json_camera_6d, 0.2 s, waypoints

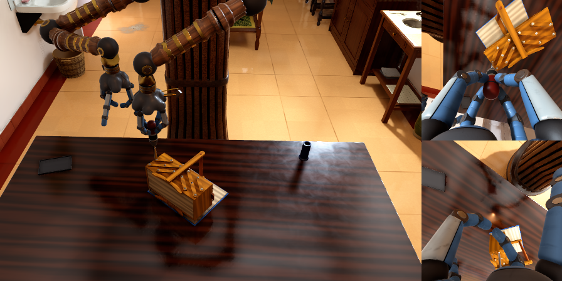R -405 -151 1573, -1 75 66, 97 16 -16, 9, tips 0 -14 163, 146 0 157, 0 14 163, -146 0 158. L -229 -50 1385, -3 73 68, 87 35 -33, 28, tips 0 23 177, 23 0 177, 1 -24 178, -24 -1 178. Base. Camera 1982, 2 -75 -66
{"right": {"position": [-0.405, -0.151, 1.573], "rotation": [0.226, -0.643, 0.732, 0.974, 0.159, -0.160], "gripper": 0.009, "thumb": [0.000, -0.014, 0.163], "index": [0.146, 0.000, 0.157], "middle": [0.000, 0.014, 0.163], "ring": [-0.146, 0.000, 0.158]}, "left": {"position": [-0.229, -0.050, 1.385], "rotation": [0.483, -0.585, 0.651, 0.875, 0.351, -0.333], "gripper": 0.028, "thumb": [0.000, 0.023, 0.177], "index": [0.023, 0.000, 0.177], "middle": [0.001, -0.024, 0.178], "ring": [-0.024, -0.001, 0.178]}, "base": [0.000, 0.000, 0.000]}

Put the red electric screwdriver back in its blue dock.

{"right": {"position": [-0.405, -0.151, 1.573], "rotation": [0.226, -0.643, 0.732, 0.974, 0.160, -0.160], "gripper": 0.009, "thumb": [0.000, -0.014, 0.163], "index": [0.146, 0.000, 0.158], "middle": [0.000, 0.015, 0.163], "ring": [-0.146, 0.000, 0.158]}, "left": {"position": [-0.229, -0.056, 1.380], "rotation": [0.483, -0.585, 0.652, 0.875, 0.351, -0.334], "gripper": 0.013, "thumb": [0.001, -0.004, 0.159], "index": [-0.015, 0.000, 0.150], "middle": [0.000, 0.018, 0.147], "ring": [0.013, -0.001, 0.152]}, "base": [0.000, 0.000, 0.000]}
